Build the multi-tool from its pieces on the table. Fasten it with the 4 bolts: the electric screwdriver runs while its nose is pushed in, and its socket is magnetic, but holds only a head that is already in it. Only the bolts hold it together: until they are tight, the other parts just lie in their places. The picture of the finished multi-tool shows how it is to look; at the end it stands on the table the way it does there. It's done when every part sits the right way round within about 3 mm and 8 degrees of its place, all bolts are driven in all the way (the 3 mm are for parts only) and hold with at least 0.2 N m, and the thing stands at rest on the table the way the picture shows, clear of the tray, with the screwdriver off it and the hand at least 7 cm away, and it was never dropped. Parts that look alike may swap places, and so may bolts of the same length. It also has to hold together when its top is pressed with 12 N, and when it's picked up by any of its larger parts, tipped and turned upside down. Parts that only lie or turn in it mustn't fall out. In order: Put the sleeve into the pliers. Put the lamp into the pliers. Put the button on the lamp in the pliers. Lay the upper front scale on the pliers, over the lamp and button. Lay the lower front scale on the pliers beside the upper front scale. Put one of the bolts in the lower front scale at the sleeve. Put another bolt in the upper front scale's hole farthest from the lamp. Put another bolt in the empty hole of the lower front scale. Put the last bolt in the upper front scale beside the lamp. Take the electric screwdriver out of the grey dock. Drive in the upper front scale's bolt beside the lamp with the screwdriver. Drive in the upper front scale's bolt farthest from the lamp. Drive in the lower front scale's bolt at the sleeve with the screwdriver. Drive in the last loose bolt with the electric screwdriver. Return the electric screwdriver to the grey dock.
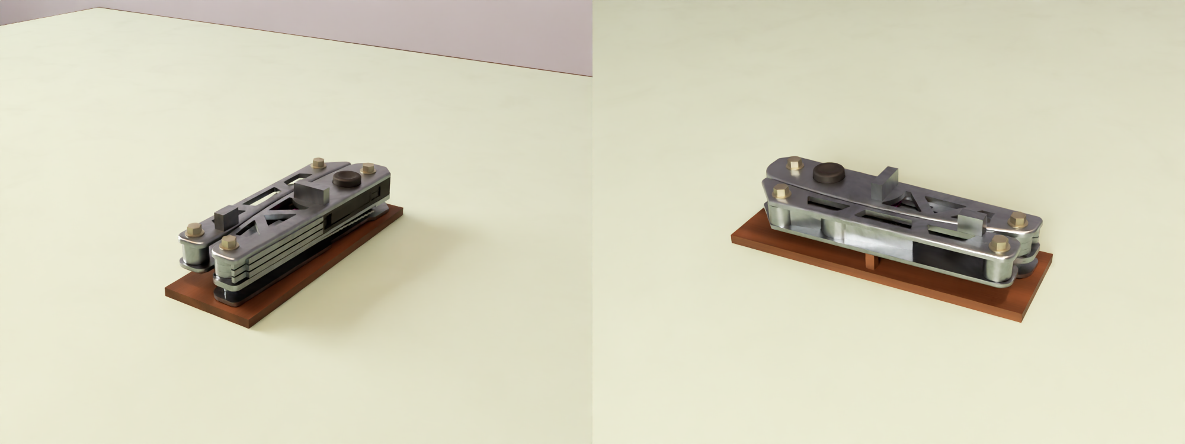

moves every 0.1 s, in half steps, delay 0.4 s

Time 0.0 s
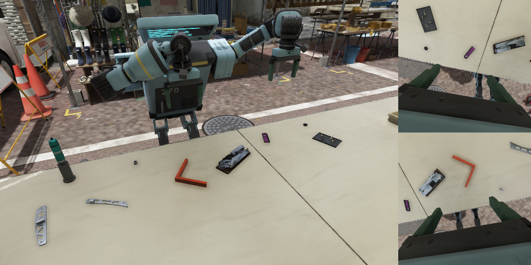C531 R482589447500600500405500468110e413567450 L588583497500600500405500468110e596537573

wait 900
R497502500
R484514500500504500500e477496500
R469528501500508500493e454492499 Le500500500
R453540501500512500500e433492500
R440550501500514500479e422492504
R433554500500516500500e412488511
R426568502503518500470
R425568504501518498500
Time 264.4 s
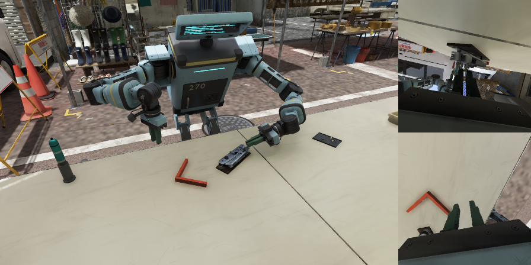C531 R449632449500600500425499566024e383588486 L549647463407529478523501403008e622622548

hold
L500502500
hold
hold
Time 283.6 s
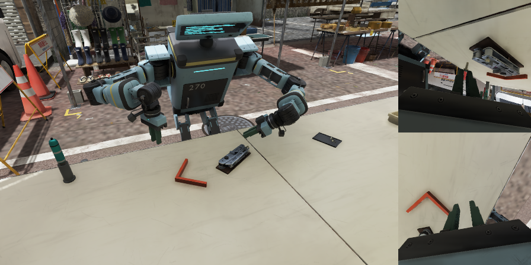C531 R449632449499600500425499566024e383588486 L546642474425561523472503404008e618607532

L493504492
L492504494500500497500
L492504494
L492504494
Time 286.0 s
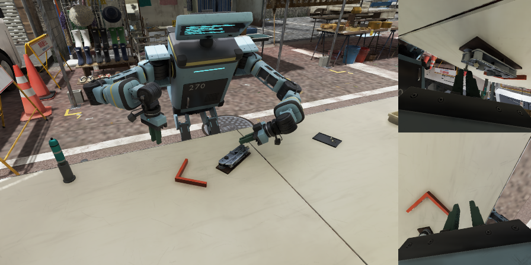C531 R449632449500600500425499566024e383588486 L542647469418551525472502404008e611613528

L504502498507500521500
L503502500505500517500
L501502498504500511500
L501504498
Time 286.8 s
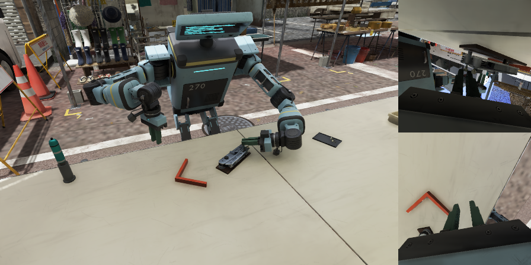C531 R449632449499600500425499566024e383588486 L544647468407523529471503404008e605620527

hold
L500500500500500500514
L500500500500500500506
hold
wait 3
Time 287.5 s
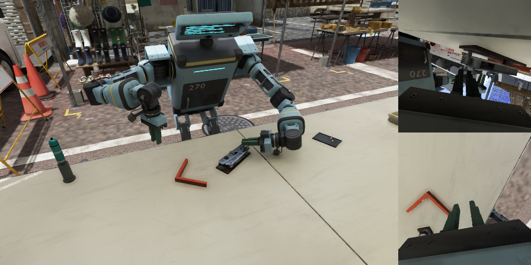C531 R449632449500600500425499566024e383588486 L544647468407523529471503404019e605620527

hold
hold
hold
hold
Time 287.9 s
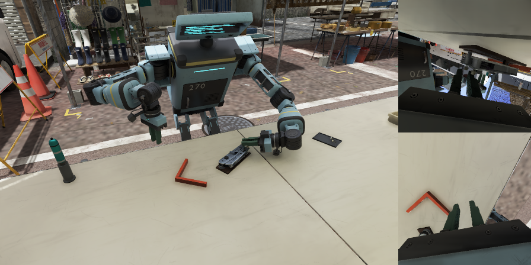C531 R449632449500600500425499566024e383588486 L544647468407523529471503404014e605620527

hold
hold
hold
hold
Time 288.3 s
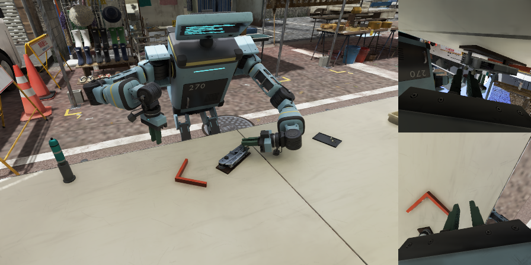C531 R449632449500600500425499566024e383588486 L544647468407523529471503404014e605620527

hold
hold
hold
hold
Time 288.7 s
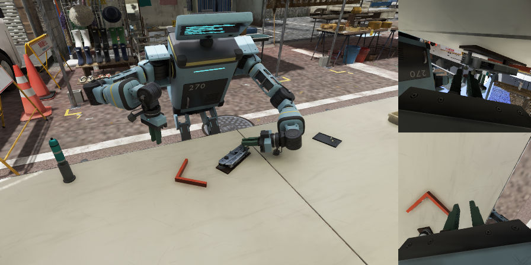C531 R449632449500600500425499566024e383588486 L544647468407523529471503404014e605620527

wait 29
L502496501498500499500
L509484502498500496500
L523474506498502493500
L550474514494506485500e538464507
L576480520492510475504
L595488522488514470500
L605496523488516467500
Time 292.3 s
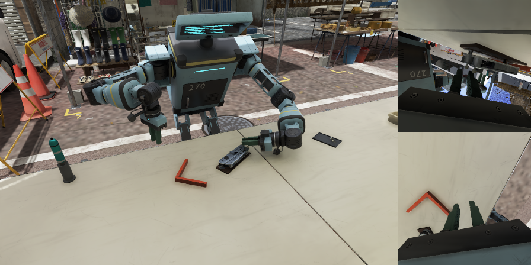C531 R449632449500600500425499566024e383588486 L545645469408525529471503404014e607618528

L608498522486514466500
L609500523485514468500
L611500525483516466500e538456523
L612502523483516466504
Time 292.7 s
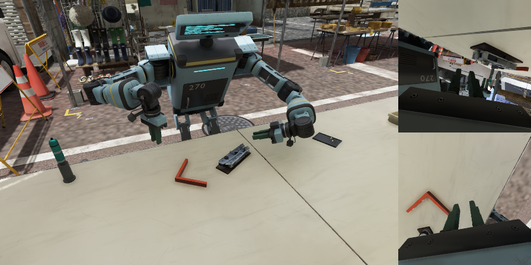C531 R449632449500600500425499566024e383588486 L563641473417544533464502407018e617608531

L613506522482514468500
L613508522481514469500
L615508520481514469500e531468535
L613506519479514468500
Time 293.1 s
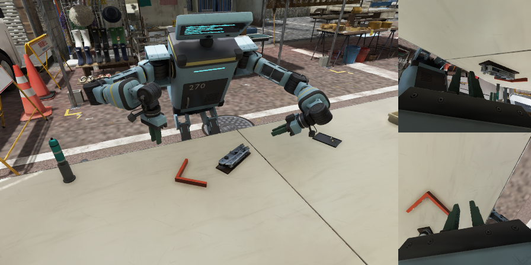C531 R449632449500600500425499566024e383589486 L587641478435567535454502411018e625600537

L611508518478514470500
L611510518478516470500
L610510516477516471503
L607510517477514471500
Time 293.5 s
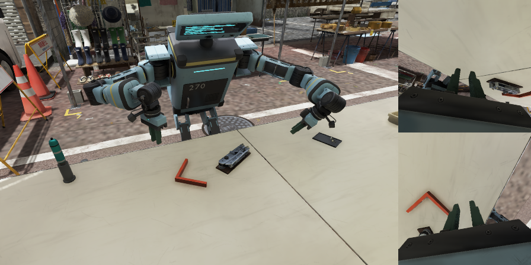C531 R449632449500600500425499566024e383589486 L612643483456585530446501416022e632593545

L604512514477512474495e521486547
L597516511478512477500
L579518510481510479500
L561520508484508485500
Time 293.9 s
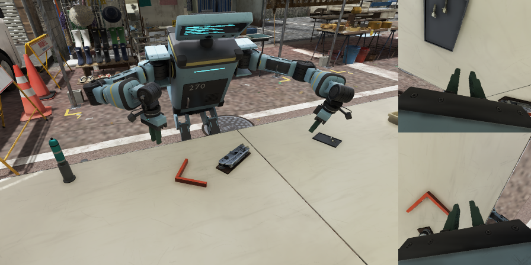C531 R449632449500600500425499566024e383589486 L637645487479596517436500423025e637591555

L540518504490506490500
L523516503495502493500
L509510502
L502504501
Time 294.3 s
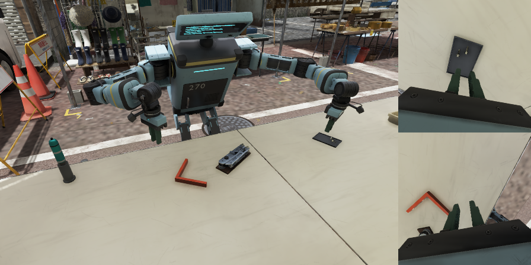C531 R449632449500600500425499566024e383588486 L656648489497600503430500428020e640590563

hold
hold
hold
hold
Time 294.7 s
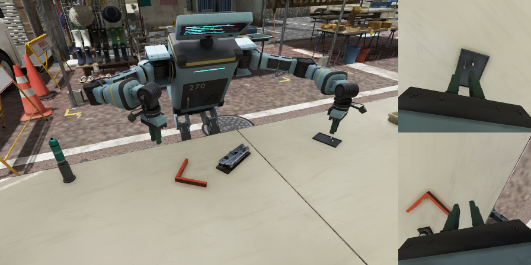C531 R449632449500600500425499566024e383588486 L661651490501600500429500430020e641591564

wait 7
L500502500500502500495
L497508503
L495516506500502500500
L495520506500504500500
L495522506
L496524505
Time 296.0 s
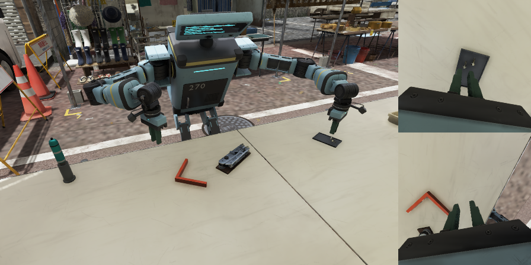C531 R449632449500600500425499566024e383588486 L660652490501600500428500430015e641591564

L497522503500500500503
L497516500
L499512502
L500508500500500500496
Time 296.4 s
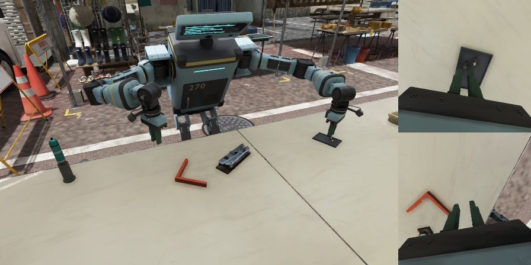C531 R449632449500600500425499566024e383588486 L659656492501600500427501432015e641593566

L500506500
hold
hold
hold
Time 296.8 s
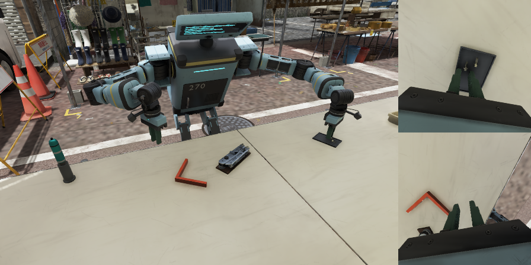C531 R449632449500600500425499566024e383588486 L659659492501600500427501432014e641594566

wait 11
L500500500500500500486
hold
hold
hold
hold
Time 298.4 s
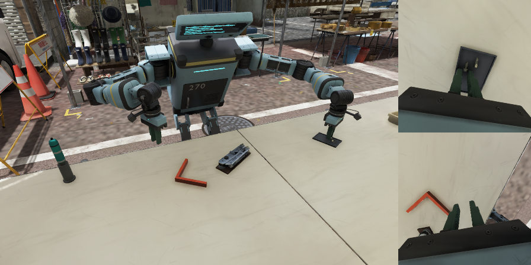C531 R449632449499600500425499566024e383588486 L659660492501600500427501432014e641594566

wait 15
L500498500
L500486500
L497468497499500502500
L474462484495496506500e503484500
L445466469494488511500
R500500500 L423474459493484515500
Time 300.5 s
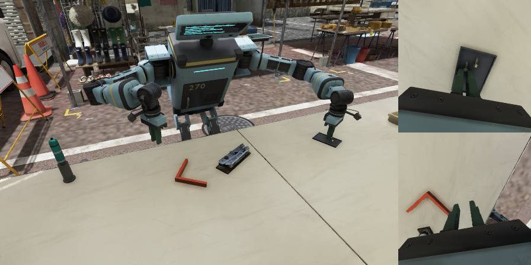C531 R449632449499600500425499566024e383588486 L659659492501600500427501432008e641593566

L409480453492482519500
L405484452492480522500
L404486451494480523500e491504473
Re499494502 L402488452496480525500
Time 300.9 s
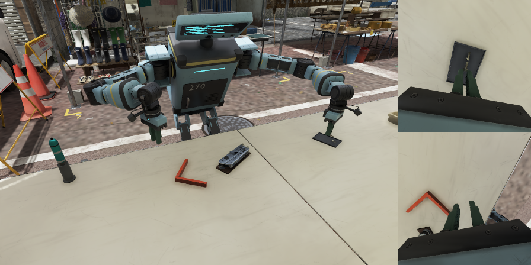C531 R449632449499600500425499566024e383589486 L651652487495600496431494428008e641592564

L401488454497480523500
L404488454498478524500
L404492457500478526500
L404488454501480524500
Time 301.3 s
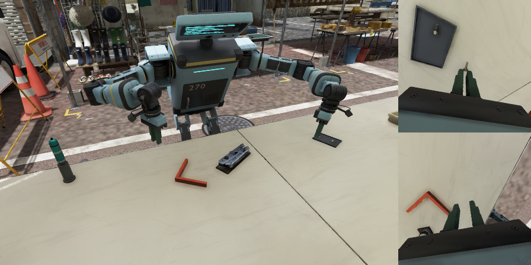C531 R449632449499600501425499566024e383588486 L630648476480597490445480419008e639593558

L402492452501480524500
L402492452503480525500
L404492454506480525500
L405494452508480525500e469514452
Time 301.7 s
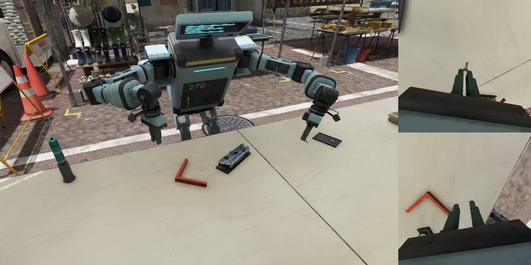C531 R449632449499600501425499566024e383588486 L609646466465592484464471411008e634596550

L405494452510482526500
L407492453510482526500
L405490455510482526500
L404492454513482526500
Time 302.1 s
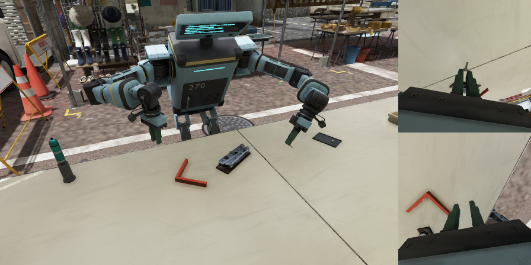C531 R449632449499600500425499566024e383588486 L587644456451585481483469406008e628600540

L405490455516482525500e446508452
L408492455514484524500
L413494456515484522500
L423500464515486520500
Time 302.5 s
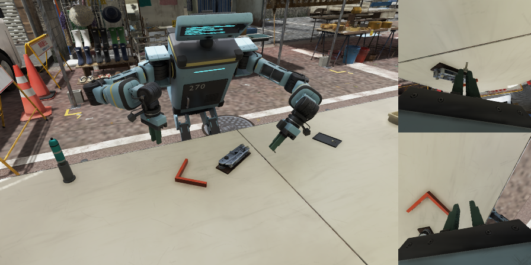C531 R449631449499600500425499566024e383589486 L566643446437575480502476403008e618604529

L438500471513490516500
L455502479508494512500
L468504485507496508500
L485504490
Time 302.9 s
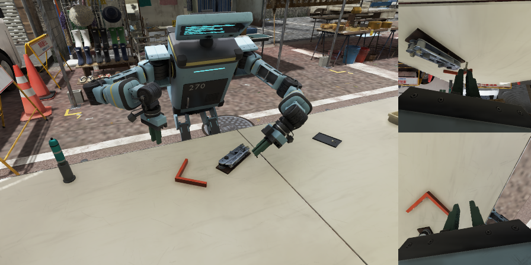C531 R449632449499600501425499566024e383588486 L546641436427565481517490402008e605606520

L494500498500498500500
hold
L502500501
hold
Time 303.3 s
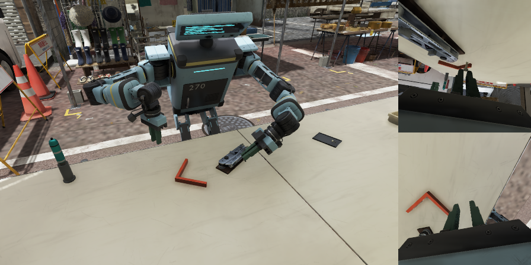C531 R449632449499600500425499566024e383588486 L537642431423561482522499402008e598607516

hold
hold
hold
hold
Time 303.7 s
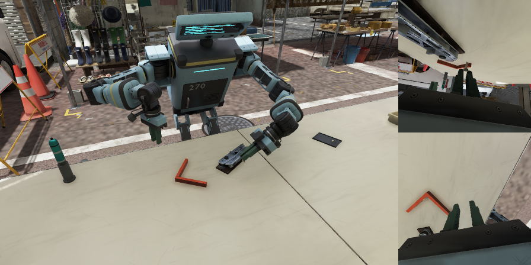C531 R449632449499600500425499566024e383588486 L537642431423561481522498403008e598607516

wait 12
L497500500
L493500502
L491502505
L491502505
L492500504
L489500504
L489500504
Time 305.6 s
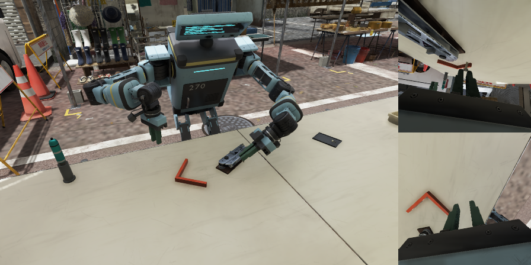C531 R449632449500600500425499566024e383588486 L536642432423561481522498403008e598607517

L491500505501500498500
L491500505
L489500504
L489500504e503494500
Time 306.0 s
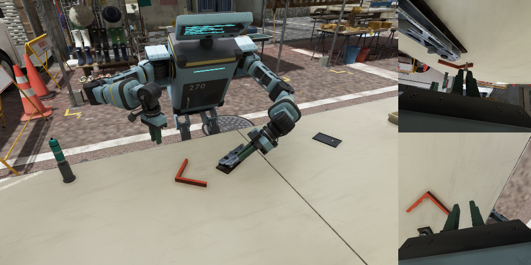C531 R449632449499600500425499566024e383588486 L534642433423561481522498403008e598608517

L491500505
L492498504
L489500504501500498500
L489500504
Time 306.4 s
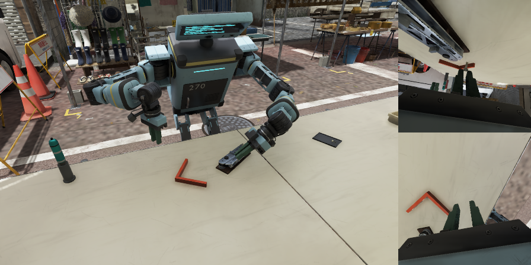C531 R449632449499600500425499566024e383588486 L531642434424562482522498403008e599608517

L489500504
L491500505
L491502505
L492506504500500497500
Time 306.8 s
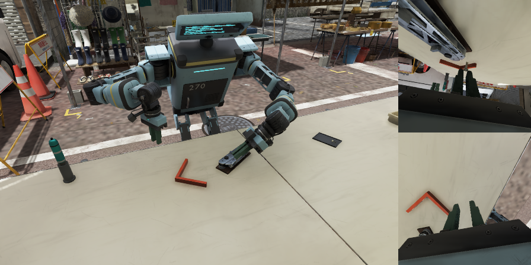C531 R449632449500600500425499566024e383588486 L529642435424562482522499403008e599607517

L492508504
L492506504
L492508504
L489508504
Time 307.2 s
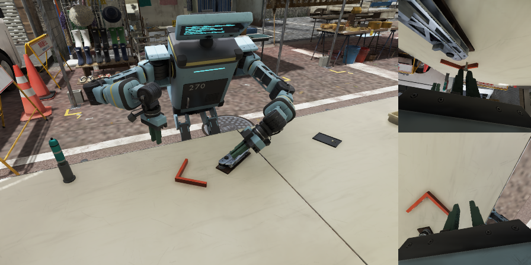C531 R449632449499600500425499566024e383588486 L527642436424563482523498403008e599608517

L492506504
L495506503
L497506500
L500508500
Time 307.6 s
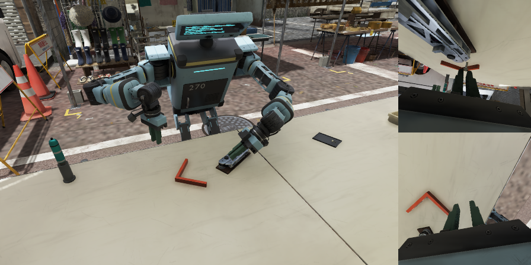C531 R449632449499600500425499566024e383588486 L525644437425563482522498403008e598608517

L500508500
L500506500
L500504500
L500504500
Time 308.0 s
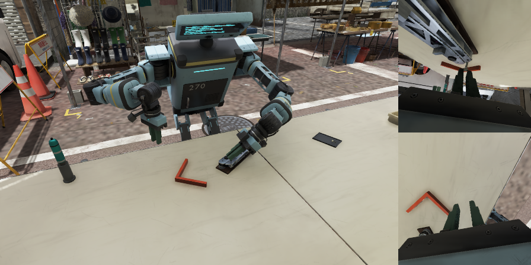C531 R449632449499600500425499566024e383588486 L524645437425563482522498403008e598609517

L499504502
L497504500
L498504499502500501500
L498504499501500506500
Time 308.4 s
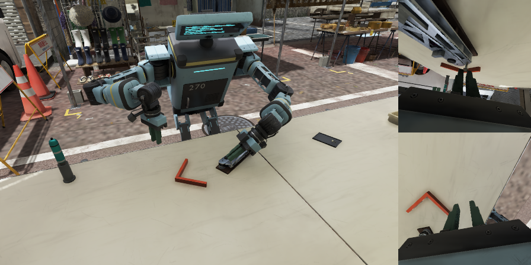C531 R449632449500600500425499566024e383588486 L524647437425563481523498403008e598610517

L500502500497500513500
L503498503494500523500
L506498502493500528500
L507498501493500531500
L507498501493500531500
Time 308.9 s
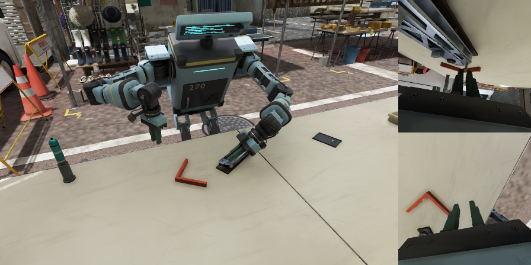C531 R449632449500600500425499566024e383588486 L524647437423561481522499403008e597612518

L506498502492500529500
L504500501494500526500
L506504499495500522500
L503506500496500515500
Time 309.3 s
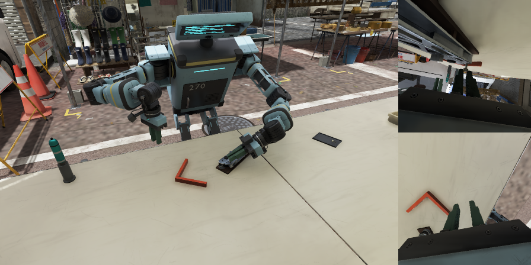C531 R449632449500600500425499566024e383588486 L525647437412542479523499403008e597621523

L500506500
L500504500
hold
hold
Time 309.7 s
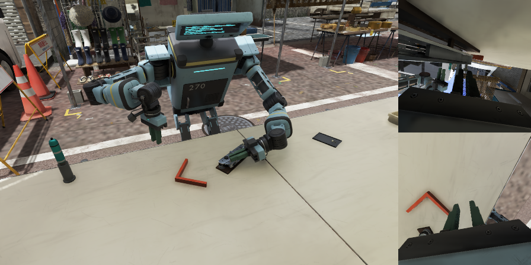C531 R449632449500600500425499566024e383588486 L526647437406524477523498403008e594627525

hold
hold
L500500500500500500515
L500500500500500500506
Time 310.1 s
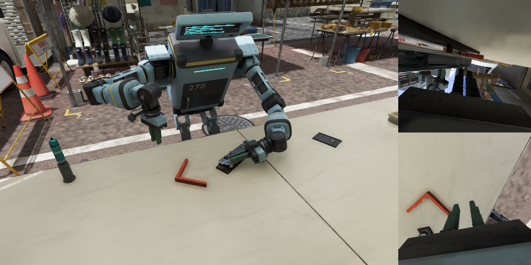C531 R449632449499600500425499566024e383588486 L526648437405523477523498403008e593627525

hold
hold
hold
hold
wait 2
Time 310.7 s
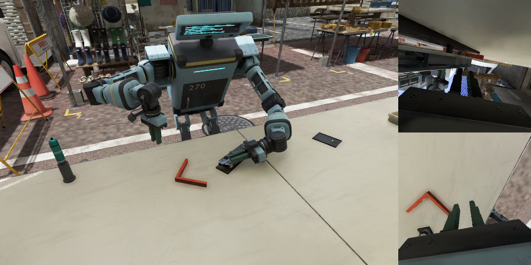C531 R449632449499600500425499566024e383588486 L526648437405523477523498403014e593627525

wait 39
L500494500
L501478498
L512466502498502496500
L538470513490504484500e548472508
L568478524483508473500
L590486531478510467500
L599492536477512461505
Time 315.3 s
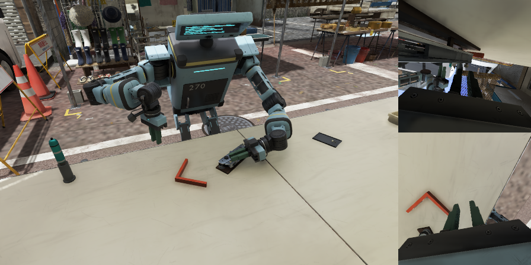C531 R449632449500600500425499566024e383588486 L527644437406524478523498403014e595625525

L602496538478514460500
L601500540480516461500
L604502540482516462500e557458535
L605504538483516461500
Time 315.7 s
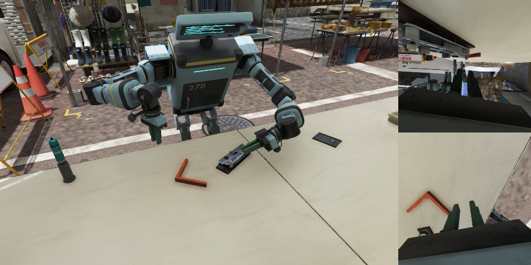C531 R449632449500600500425499566024e383588486 L545640444413543478513478403019e611618531

L605502535486518460500
L602504536489518463500
L605506535490516464500
L608508535490516464504
